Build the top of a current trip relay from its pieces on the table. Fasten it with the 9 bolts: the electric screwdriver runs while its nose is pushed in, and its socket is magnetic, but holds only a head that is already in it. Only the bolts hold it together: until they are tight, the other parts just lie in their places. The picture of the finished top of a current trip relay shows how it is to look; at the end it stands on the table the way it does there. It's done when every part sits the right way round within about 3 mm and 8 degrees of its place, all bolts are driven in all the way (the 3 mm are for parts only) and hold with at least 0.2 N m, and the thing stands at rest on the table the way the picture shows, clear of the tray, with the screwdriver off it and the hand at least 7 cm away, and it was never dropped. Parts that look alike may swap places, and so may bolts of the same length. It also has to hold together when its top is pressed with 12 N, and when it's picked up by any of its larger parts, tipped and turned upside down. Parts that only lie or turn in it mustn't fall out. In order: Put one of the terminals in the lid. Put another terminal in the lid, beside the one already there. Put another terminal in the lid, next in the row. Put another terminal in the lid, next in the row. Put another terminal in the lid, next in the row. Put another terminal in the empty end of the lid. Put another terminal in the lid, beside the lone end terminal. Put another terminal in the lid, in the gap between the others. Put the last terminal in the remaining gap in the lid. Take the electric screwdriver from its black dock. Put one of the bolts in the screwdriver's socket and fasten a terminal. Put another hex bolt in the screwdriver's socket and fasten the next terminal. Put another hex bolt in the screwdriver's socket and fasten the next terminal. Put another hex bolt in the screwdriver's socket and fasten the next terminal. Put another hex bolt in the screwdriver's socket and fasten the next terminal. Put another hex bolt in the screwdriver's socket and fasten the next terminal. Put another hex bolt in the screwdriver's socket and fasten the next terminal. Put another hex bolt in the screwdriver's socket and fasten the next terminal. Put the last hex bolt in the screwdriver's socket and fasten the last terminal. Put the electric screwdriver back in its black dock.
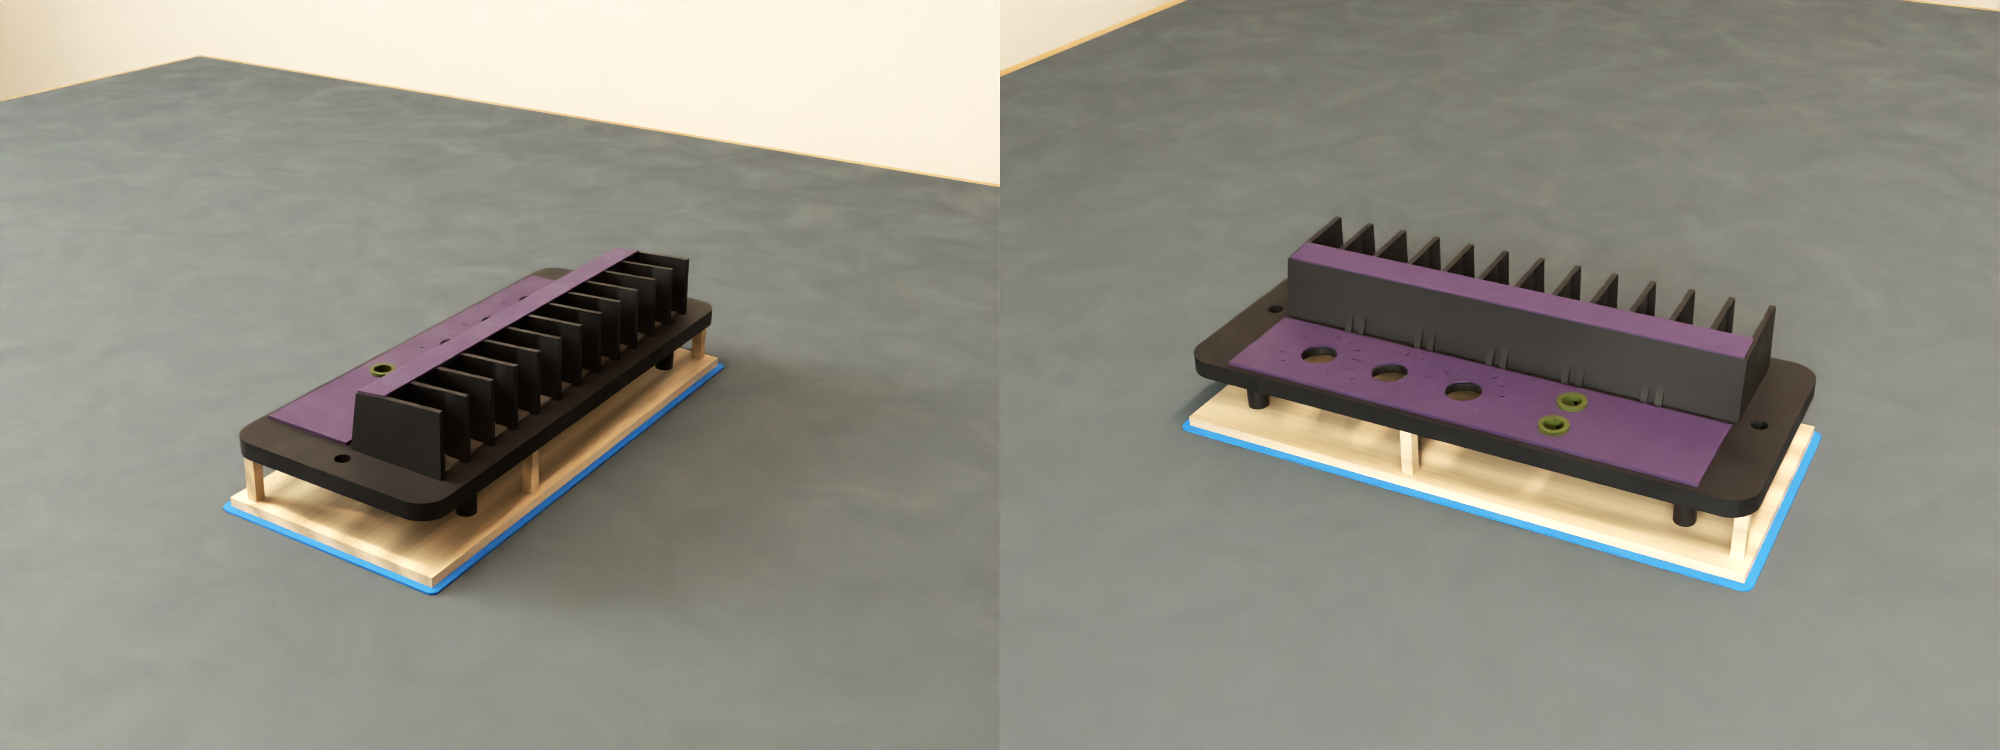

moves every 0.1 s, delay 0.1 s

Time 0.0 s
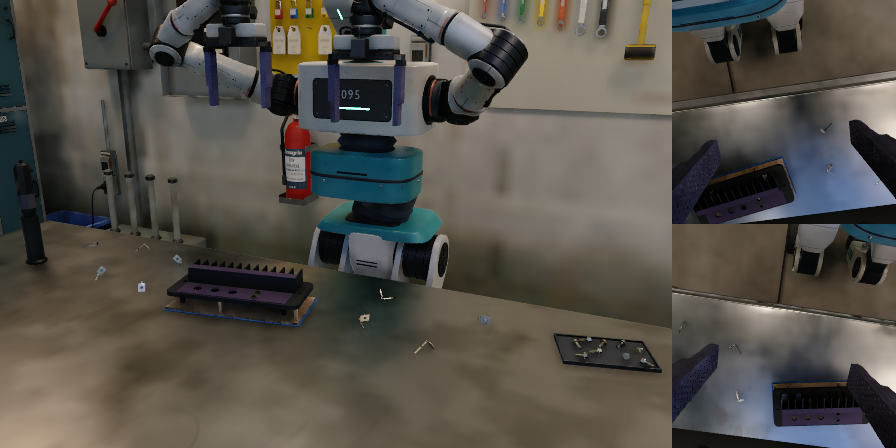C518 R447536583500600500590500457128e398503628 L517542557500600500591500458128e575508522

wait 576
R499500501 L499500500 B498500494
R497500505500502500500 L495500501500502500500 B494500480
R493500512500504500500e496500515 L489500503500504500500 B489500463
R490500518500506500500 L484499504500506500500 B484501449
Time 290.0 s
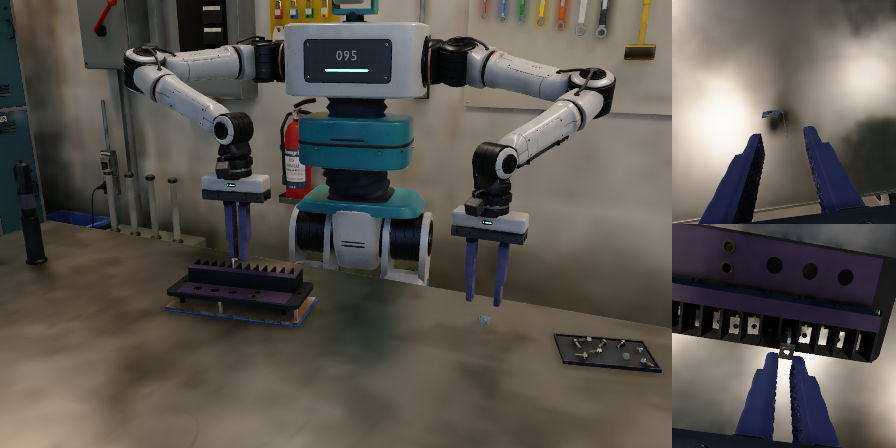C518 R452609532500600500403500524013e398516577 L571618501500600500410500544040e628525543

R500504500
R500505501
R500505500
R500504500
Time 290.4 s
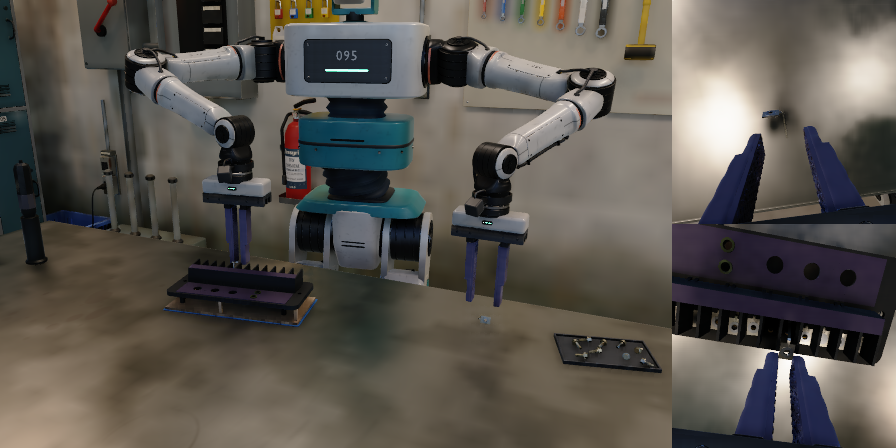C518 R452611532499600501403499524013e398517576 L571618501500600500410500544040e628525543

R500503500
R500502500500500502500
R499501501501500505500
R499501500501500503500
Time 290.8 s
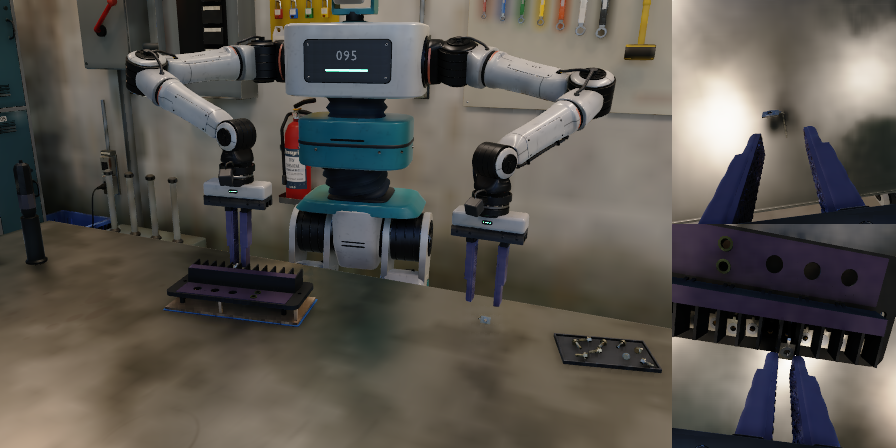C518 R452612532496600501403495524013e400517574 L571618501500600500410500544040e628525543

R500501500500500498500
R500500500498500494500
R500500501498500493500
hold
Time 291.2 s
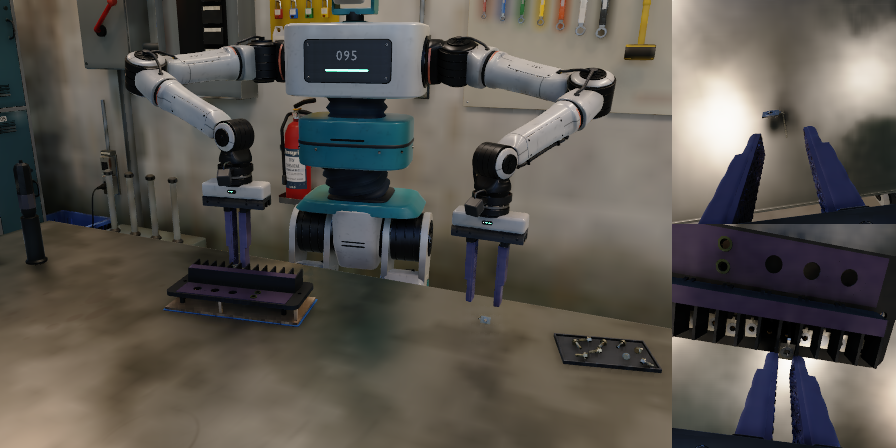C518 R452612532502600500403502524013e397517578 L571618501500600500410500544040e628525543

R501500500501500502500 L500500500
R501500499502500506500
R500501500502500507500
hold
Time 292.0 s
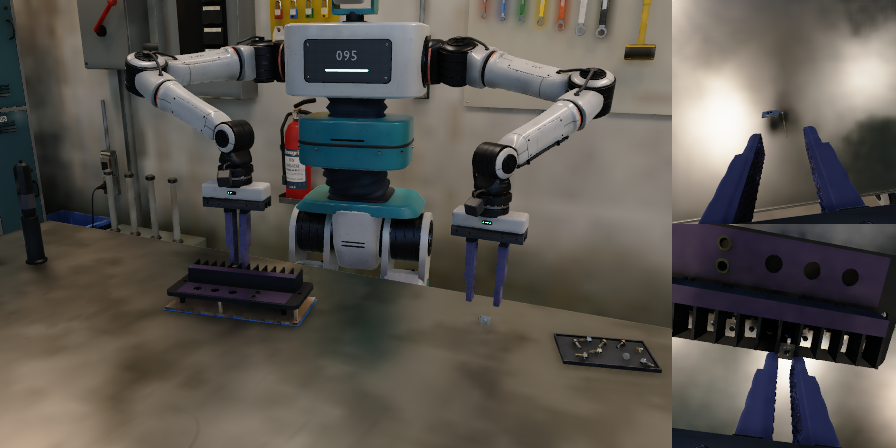C518 R452612532502600500403502524013e397518578 L571618501500600500410500544040e628525543

R500500499501500502500
R500501499502500506500
R500501499502500507500
R500501500
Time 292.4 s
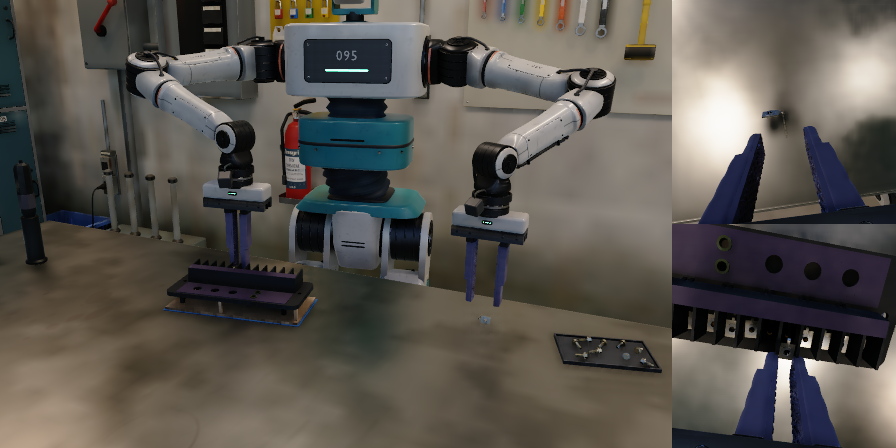C518 R452613531496600502403496524013e400518574 L571618501500600500410500544040e628525543

R500502500499500498500
R500502500498500496500
R500502500
R500502499500500499500
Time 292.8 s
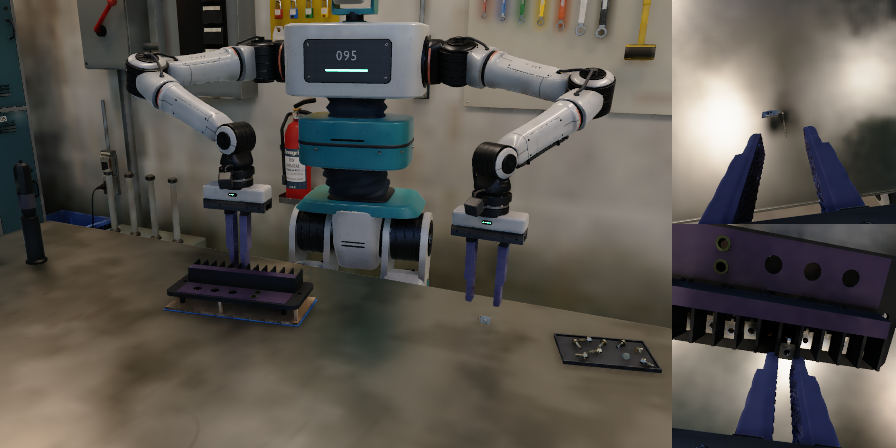C518 R452613531499600500403499524013e399518576 L571618501500600500410500544040e628525543

hold
hold
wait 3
R500501500
R499502500
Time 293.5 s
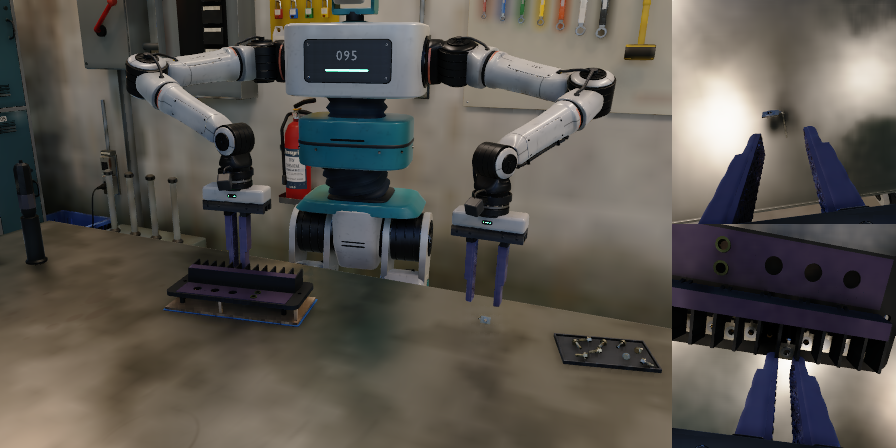C518 R452614531499600500403499524013e399519576 L571618501500600500410500544040e628525543

R499502500
R499502499500500500515
R500501499500500500507
hold
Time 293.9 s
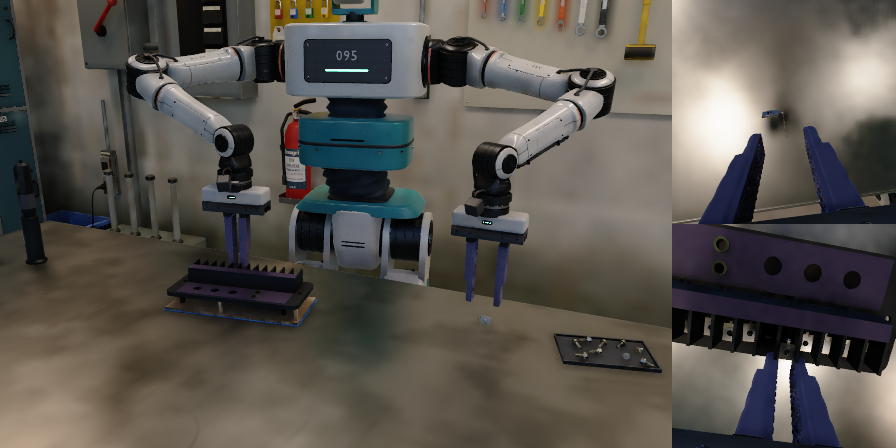C518 R451615531499600500403499524013e399519576 L571618501500600500410500544040e628525543

R500500500
hold
hold
hold
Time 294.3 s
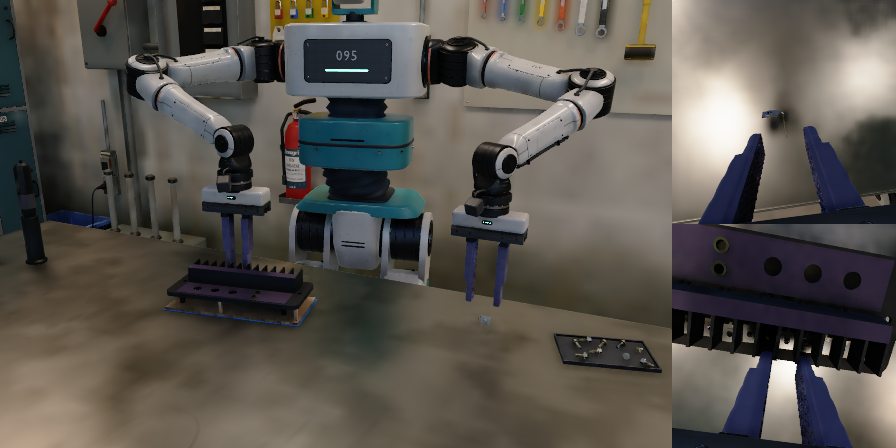C518 R451615531499600500403499524020e399519576 L571618501500600500410500544040e628525543

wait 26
L500500500500500500473
L500502500
L499504500
L499507500
L499510500
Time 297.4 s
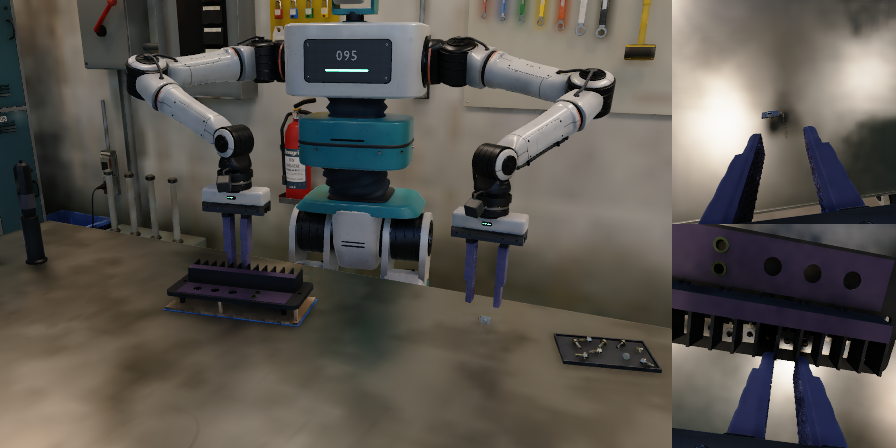C518 R451615531499600500403499524020e399519576 L571619501500600500410500544027e627526543

L500511500
L500511500
L499509500
L500507500
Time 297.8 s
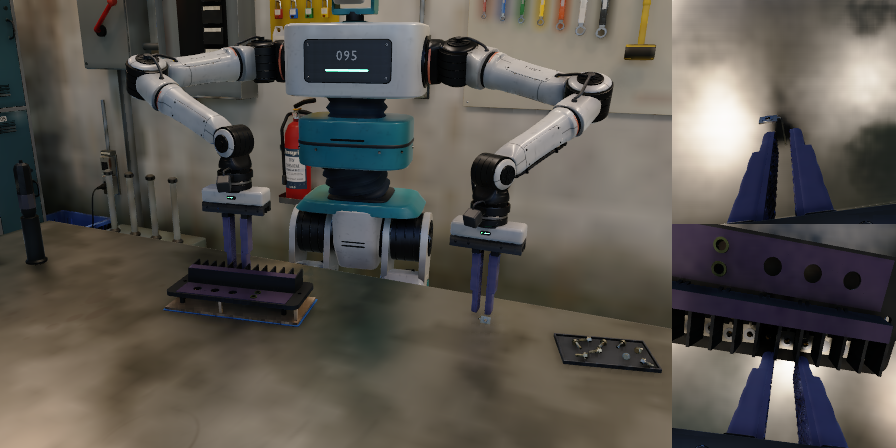C518 R451615531499600500403499524020e399519576 L571624501500600500410500544013e626528542

L501505500
L500503500
hold
hold
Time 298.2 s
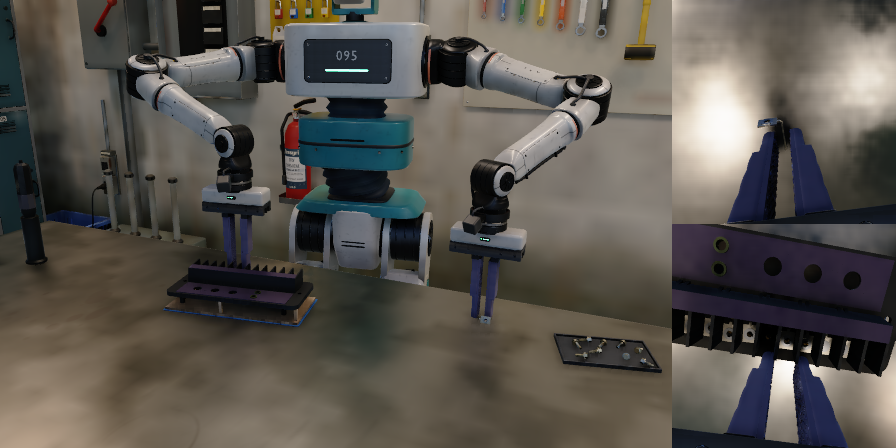C518 R451615531499600500403499524020e399519576 L571626501500600500410500544013e626529542

L500500500500500500487
hold
hold
hold
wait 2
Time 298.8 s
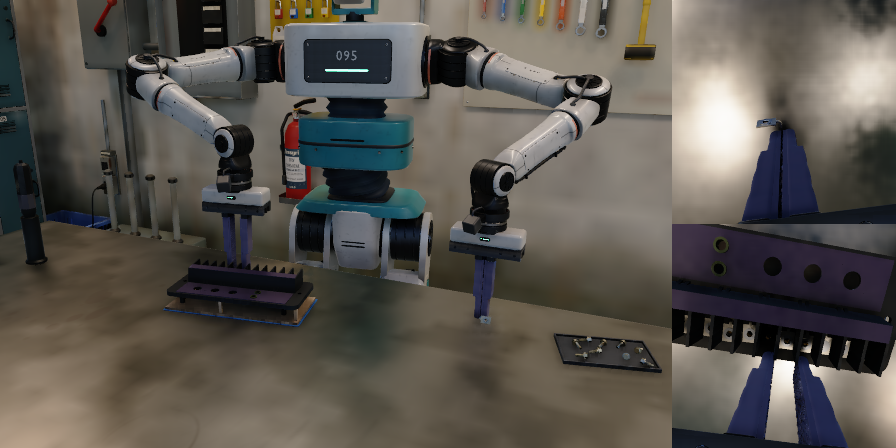C518 R451615531499600500403499524020e399519576 L571626501500600500410500544000e626529542

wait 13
R500498501 L499498500
R501494501 L499495500
R501488503 L497490500500501500500
R502482505500502499508 L494485501499503500500
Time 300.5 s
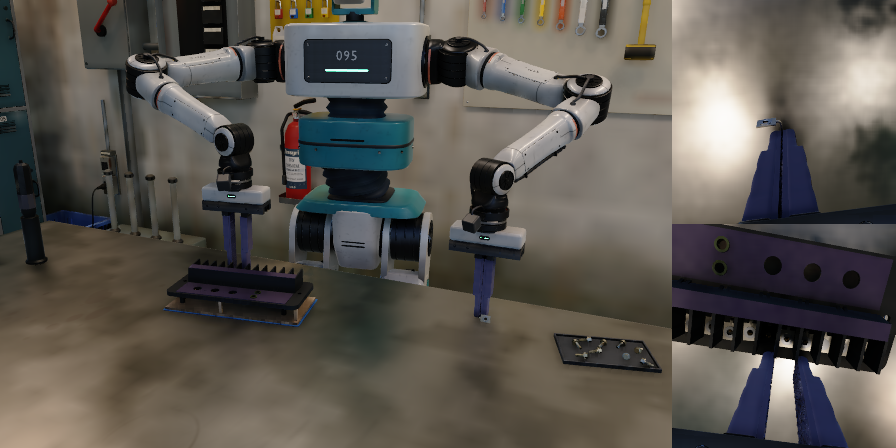C518 R452613531499600500403499524020e398518576 L570624501500600500410500545000e626528542

R505480504500506497500 L485482504497506501500e501492499
R507482501500512494500 L474481506495509502500
R511486496501518491500 L464482508493513502500
R514491492502524489500 L458483510492516503500
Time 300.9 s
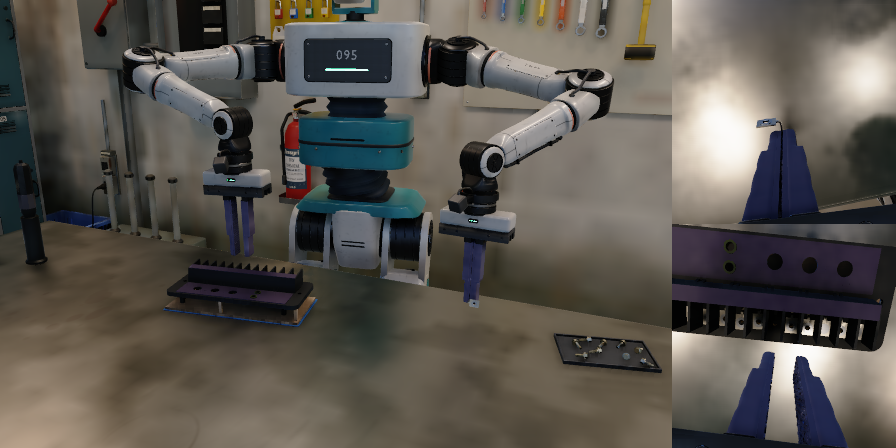C518 R454604532506600500407506537028e395515579 L562616503498600494416501554000e625526541

R516494490503527487500 L456484512491517502500
R517495490504528486500 L456484512490516502500
R517495491505527486500 L455484511490516502500e479501484
R517494491506527485500 L454483510490517501500
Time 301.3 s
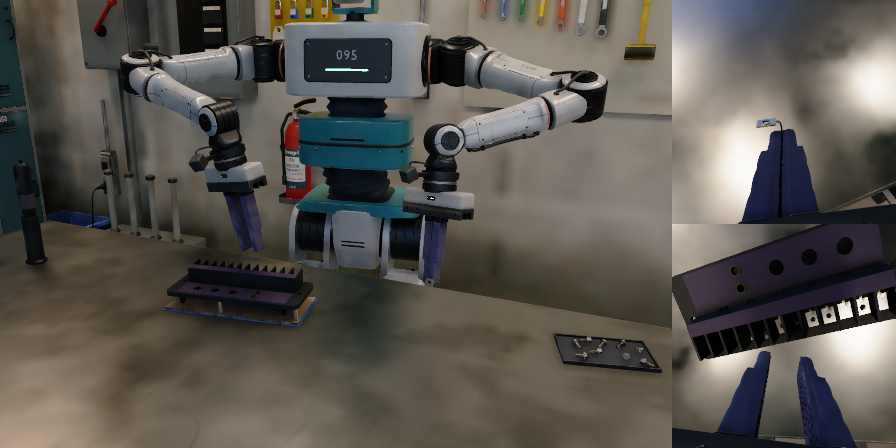C518 R462601528526597499433519572028e394519582 L542609508492598481432508573000e618527535

R517494490508527485500e497506505 L453483509490517500500
R517495490510526485500 L454484509490516500500
R518494489511525485500 L457486509490514499500
R517493489512525485500 L461487509491513499500
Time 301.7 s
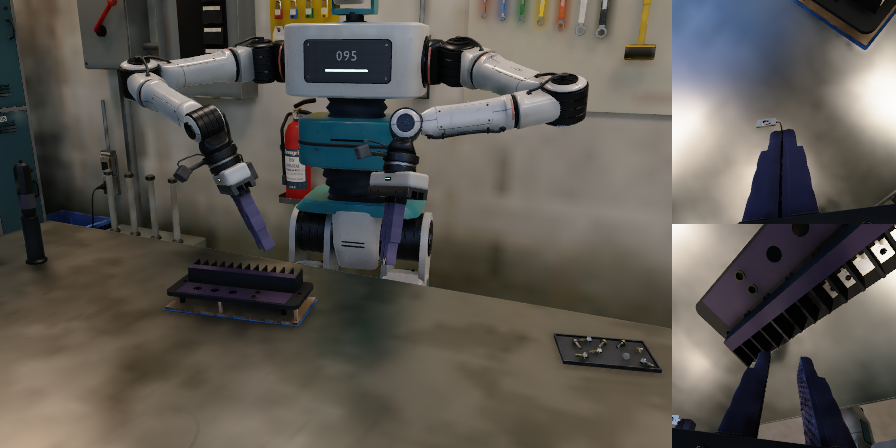C518 R469599524546589497472518594028e393523584 L521602512486594469453521586000e603528526

R516493489514524485500 L469489507493511499500
R516492489515523485500 L480492504495507500500
R517492489516522485500 L490496501497504500500
R516492490517521485500 L497499501
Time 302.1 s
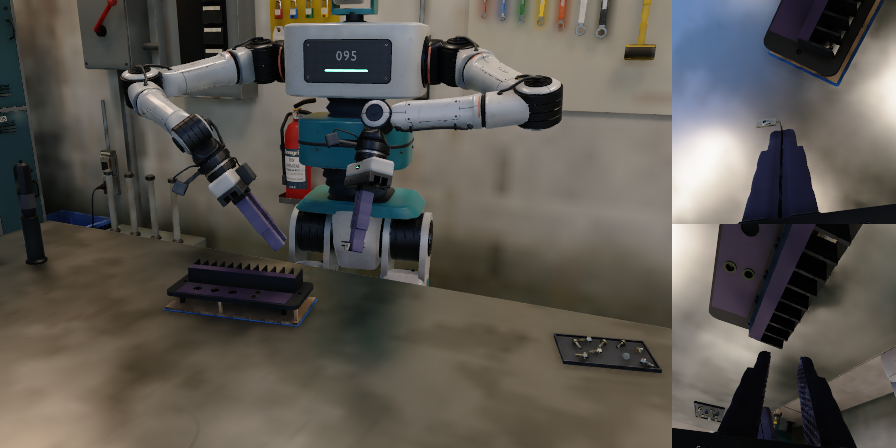C518 R477595519564577495511497599028e394527584 L509597515482591462466531589000e594528523

R516493491518520485500
R516493491519519484500
R516493490520517484500
R515492489521516484500
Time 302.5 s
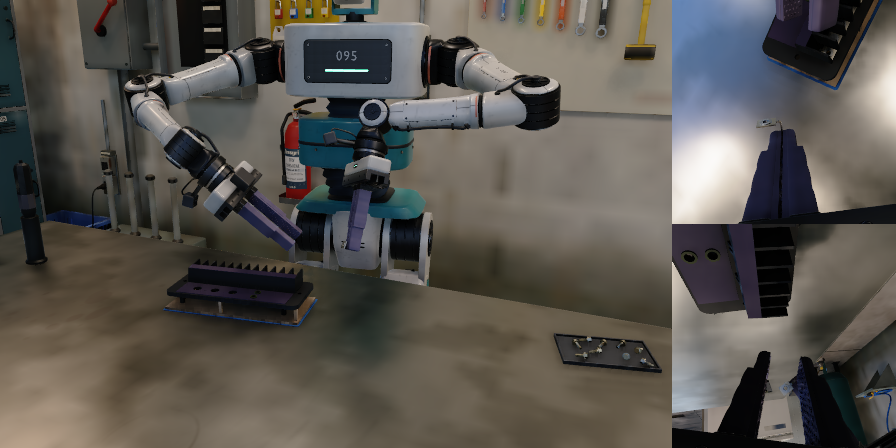C518 R484592514579561494535464586028e396533583 L509597515482590461466531589000e594528523

R515492490522515484500
R515491491523514485500
R516493491521512486500
R517497492517509488500
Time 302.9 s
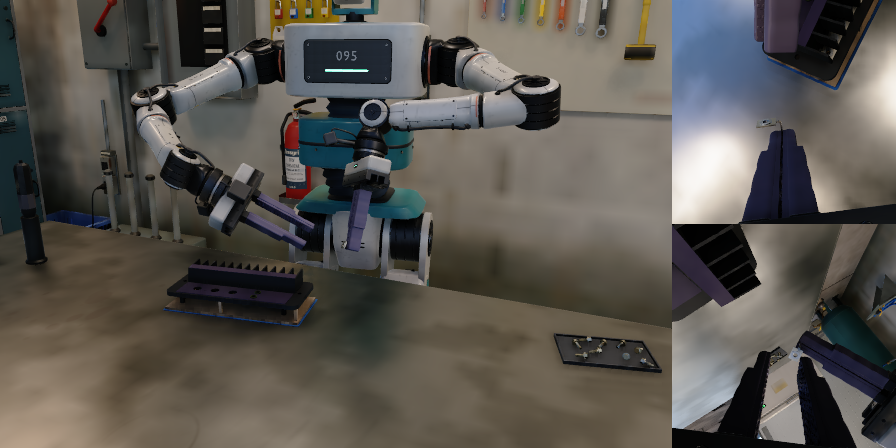C518 R490588510590543493539429558028e401539580 L509597515482590461466531589000e594528523

R518500494512506492500
R519503496506503496500
R516504498502501498500
R511504500
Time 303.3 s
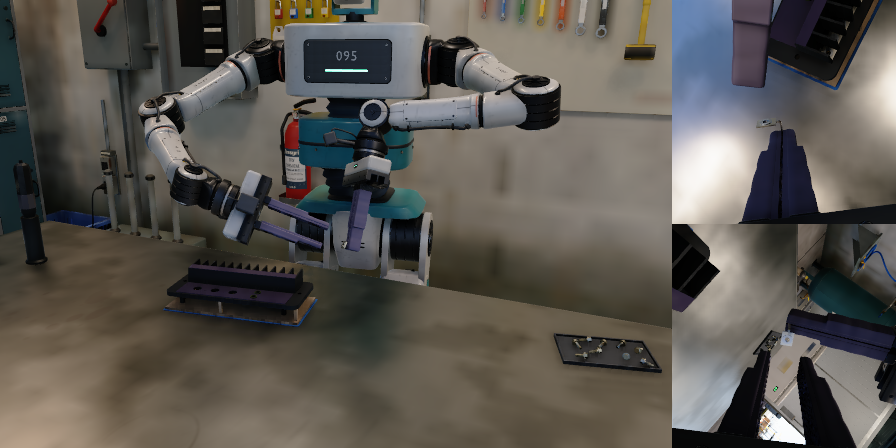C518 R499589507594534492534417544028e405543578 L509597515482590461466531589000e595528523

R505503500
hold
hold
R500500500
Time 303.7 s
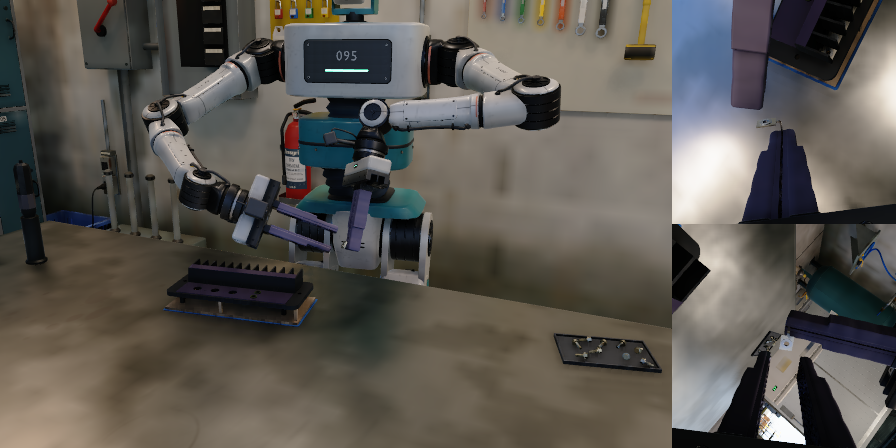C518 R501590507594534492534417544028e406543577 L509597515482590461466531589000e595528523

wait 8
R501500500500501500492
R503501500
R505502501
R509503500
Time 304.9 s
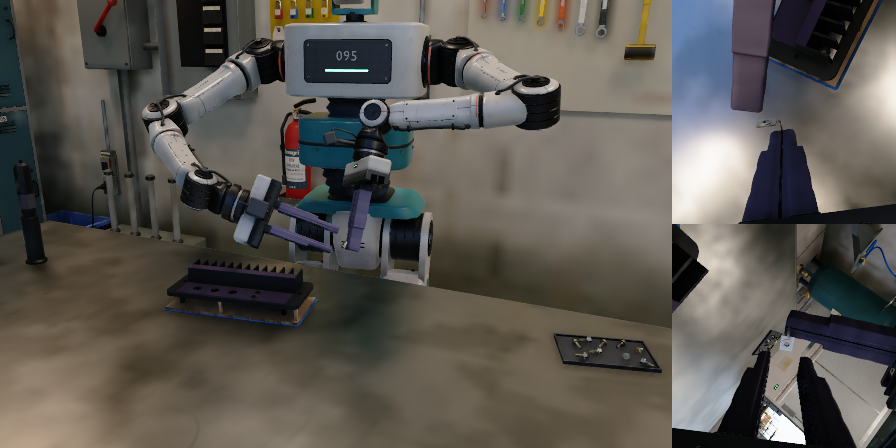C518 R502590507594534491534417543028e406544577 L509597515482590461466531589000e595528523

R511504500
R510504499
R509503499501501500500
R506502499
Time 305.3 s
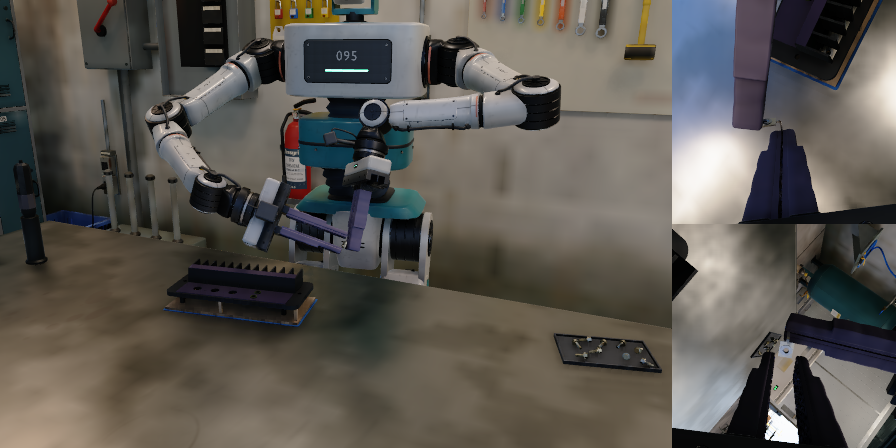C518 R506592507594534491535416543020e409545576 L509597515482590461466531589000e595528523

R503501500
hold
hold
R500500500
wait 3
R500500500500500500480
hold
hold
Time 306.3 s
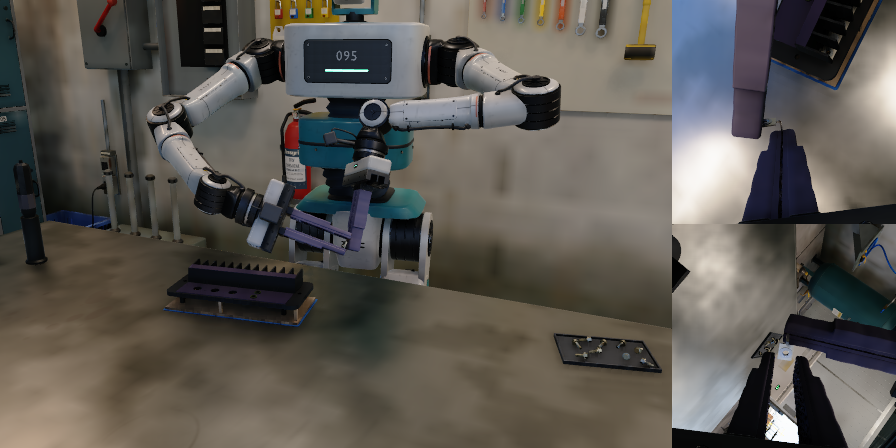C518 R507592507594534491535416542020e409545576 L509597515482590461466531589000e595528523

hold
hold
hold
L500500500500500500514
L500500500500500500509
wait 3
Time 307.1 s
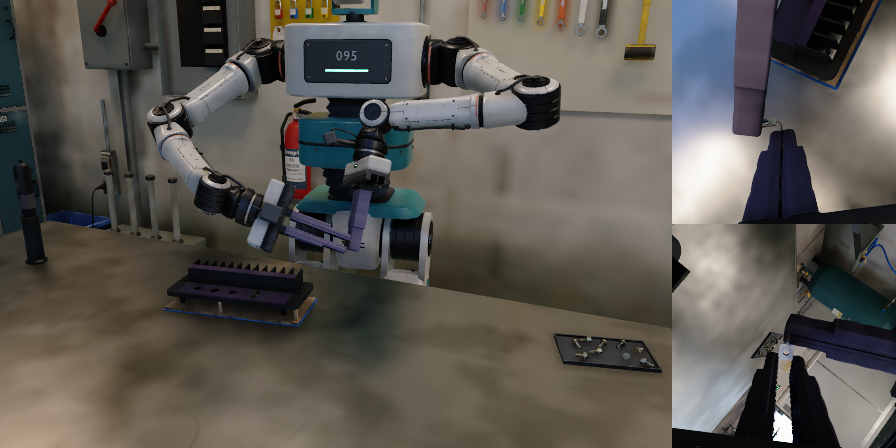C518 R507592507594534491535416542012e409545576 L509597515482590461466531589008e595528523

hold
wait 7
L500499500
L501496501
L502492503
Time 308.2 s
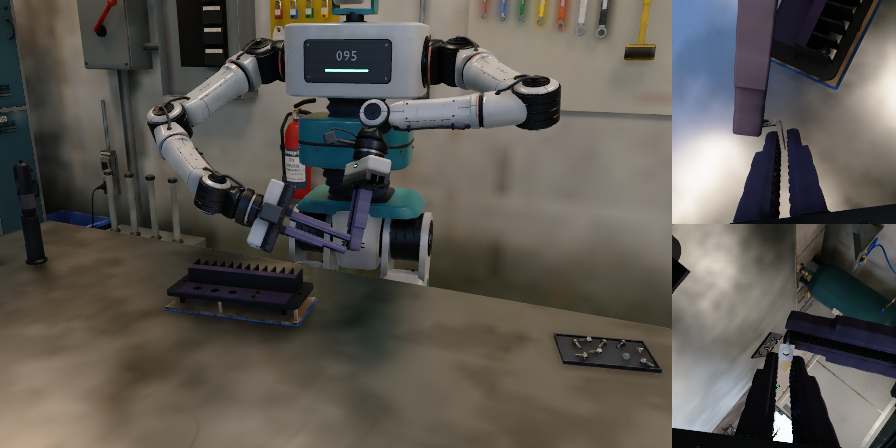C518 R507592507594534491535416542012e409545576 L509596515482590461466531589008e595528523

L502486506e500490499
R500500500499499501500 L502481506500500500520
R498501501496498502500 L501476501
R495502502492497505500 L500474494
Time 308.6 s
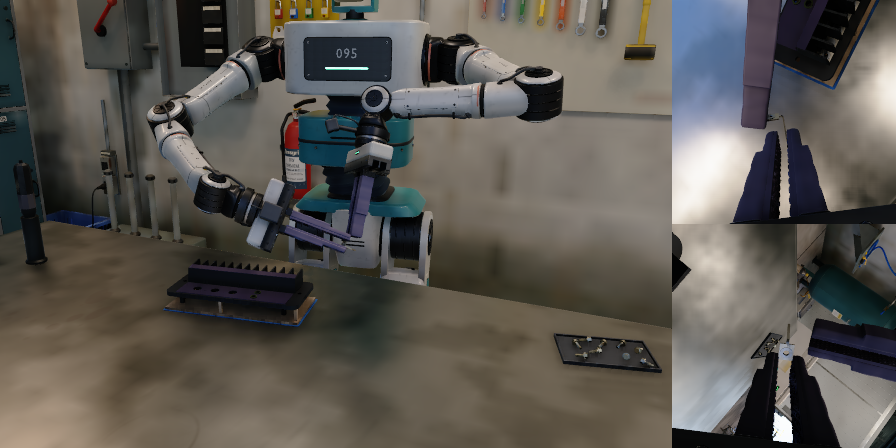C518 R507592507593535491535418545012e409544576 L510588517481590461466531589008e595523523

R490502504487494509500 L497473487
R485503506482491512500 L495476483
R483504508479488514500 L496483486
R481504509478486516500 L498490490
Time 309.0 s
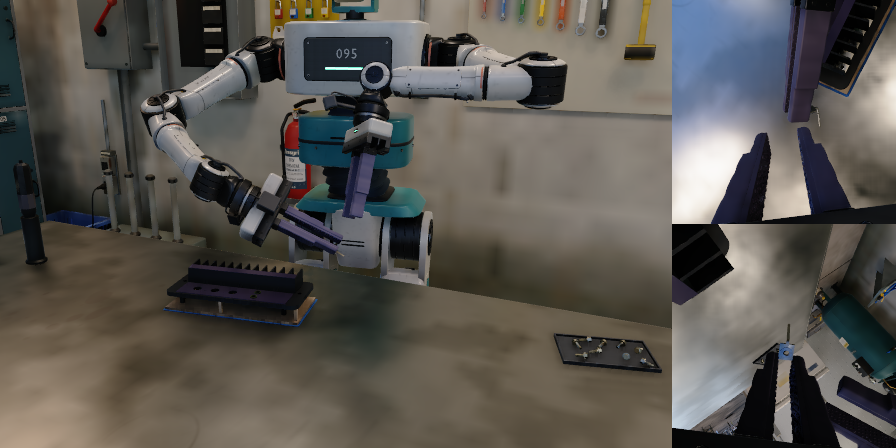C518 R501594510587549492540440569012e404538577 L509578511482591462466531589028e595518522

R481505509478485516500 L499496495
R481505509479483516500
R480504509480482516500 L499500500
R480504509481481516500
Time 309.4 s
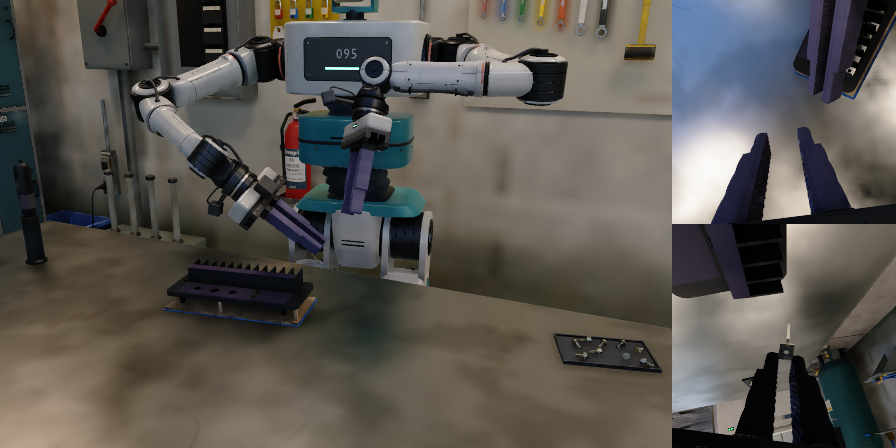C518 R492596514574566493530476592012e400530578 L508577509482591462466531589028e595517522

R480504508482480515500
R481504508483479515500
R481503509484478516500
R480503509485477516500
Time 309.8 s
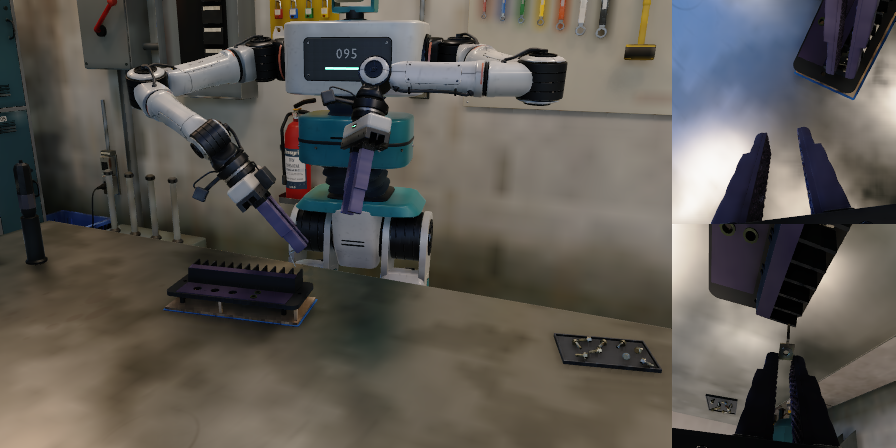C518 R484597518559581494500507600012e398523578 L508577509482590462466531589028e595517522

R480503509487476515500
R479504510488475515500
R479503509489475515500
R479502509491475515500
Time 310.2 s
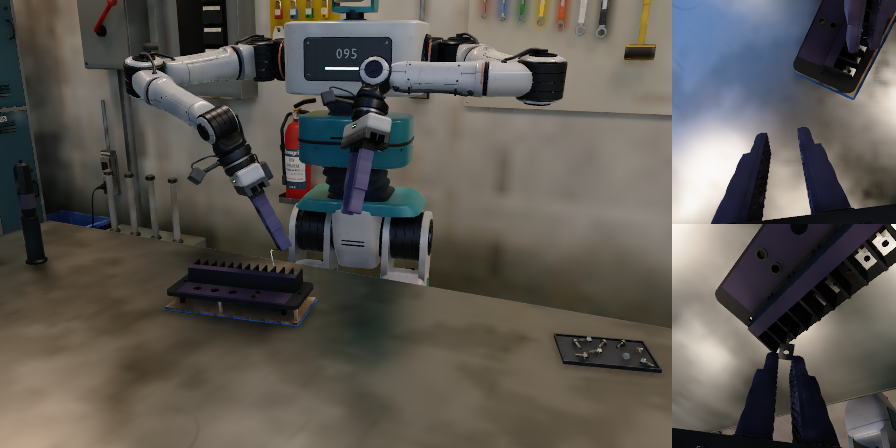C518 R474599522540592496459522589012e397518578 L508577509482590462466531589028e595517522

R480502509492474515500
R479503509493473514500
R478503510495472514500
R478502510497473514500
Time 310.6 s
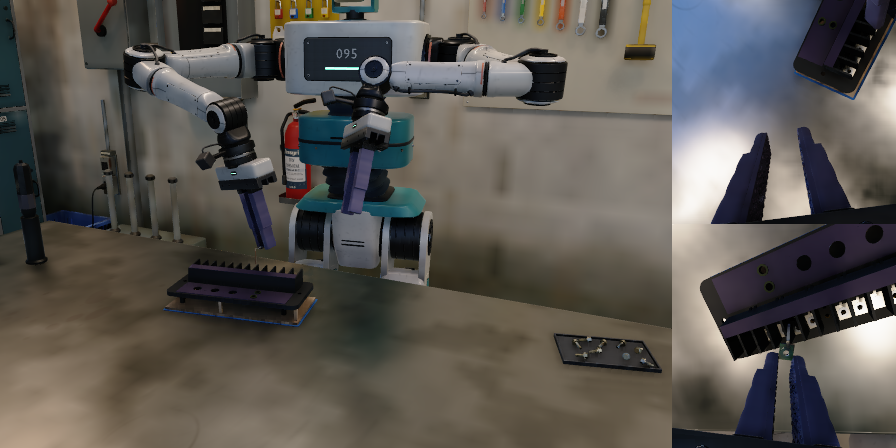C518 R465600526520598498423517561012e398513576 L508577509482590462466531589028e595517522

R481503509498474514500
R483504507498477512500
R487508506499483509500
R492511504500489505500
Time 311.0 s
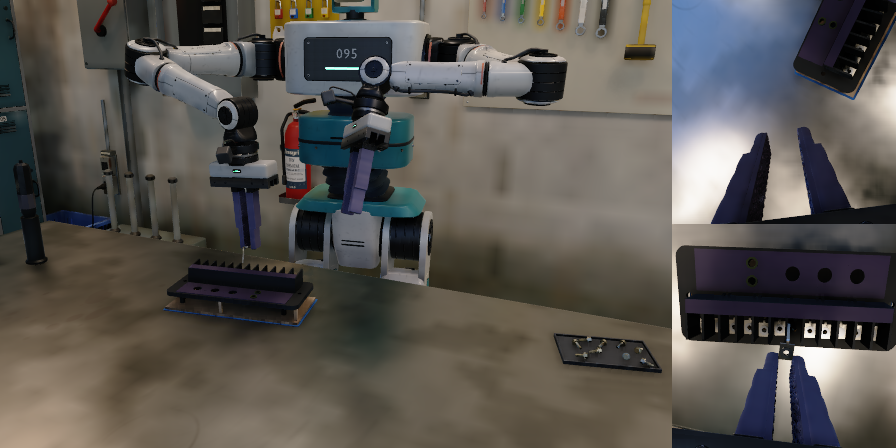C518 R457602530502600499405503530012e399511575 L508577509482590462466531589028e595517522

R497513502501495502500
R499513500
R500511500
R501507500e502500498
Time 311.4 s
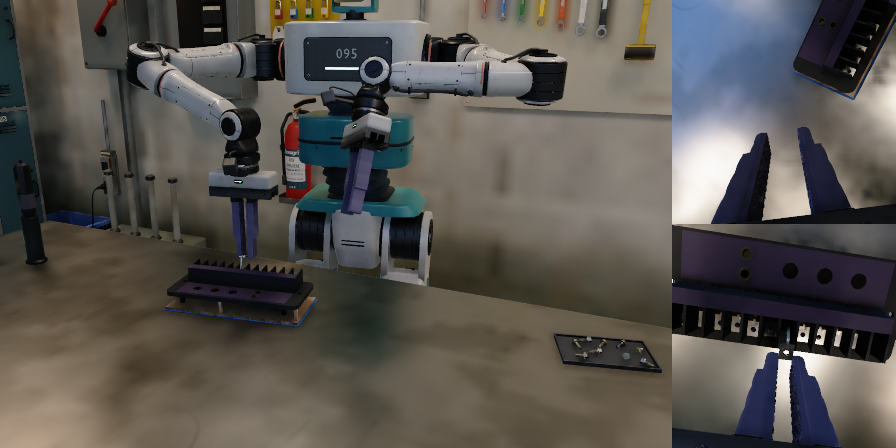C518 R456607530501600500403500526012e400514574 L508577509482590462466531589028e595517522

hold
R500500499
hold
hold
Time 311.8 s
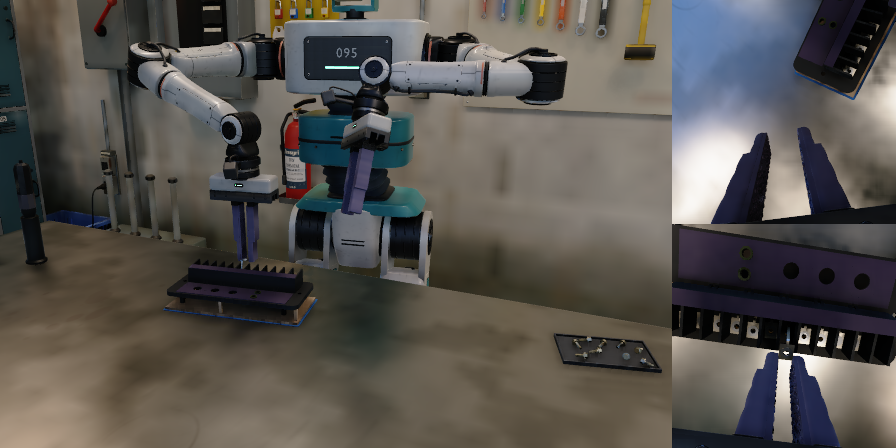C518 R456608530501600500403501526012e401513573 L508577509482590462466531589028e595517522

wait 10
R500501500500501500500
R500502501500502500500
R501504501
R501505500
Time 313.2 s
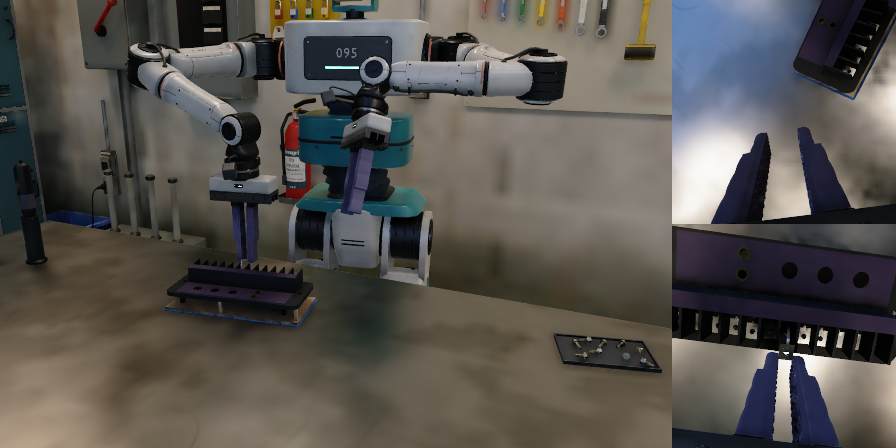C518 R456609530501600500404501528012e401514573 L508577509482590462466531589028e595517522

R500505500
R500504500
R500503500
R500503500501500502500
